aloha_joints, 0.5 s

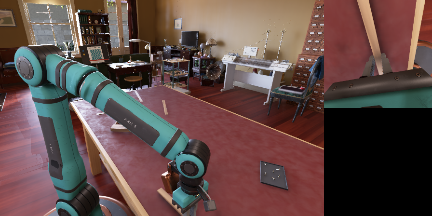R joints 88 -6 125 0 61 -151, 74 -489 27, 0 0 -100, -89 46 0, 20. Base. Camera -353 -579 578, 85 36 -38, 39 -92 0
[1.544, -0.104, 2.177, -0.003, 1.067, -2.637, 0.18, 0.000, 0.000, 0.000]

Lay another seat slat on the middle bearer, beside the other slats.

[1.453, -0.194, 2.163, -0.013, 1.178, -2.601, 0.16, 0.000, 0.000, 0.000]
